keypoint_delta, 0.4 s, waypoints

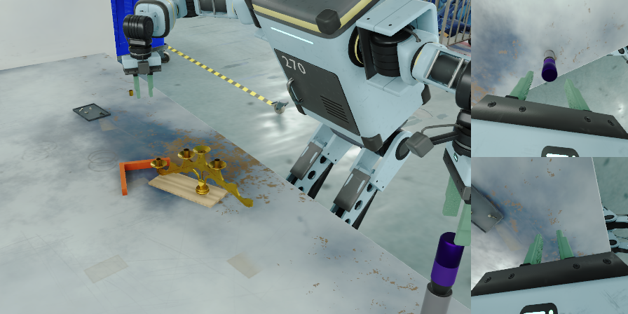R -283 601 1507, 1 100 0, 95 -1 31, 28. L 327 443 612, -1 100 0, 12 0 99, 62. Base. Camera 1442, 0 48 88, 100 -1 0

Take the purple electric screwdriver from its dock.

R441520635497499509501500491 L500500500500500501500500501 B500500500
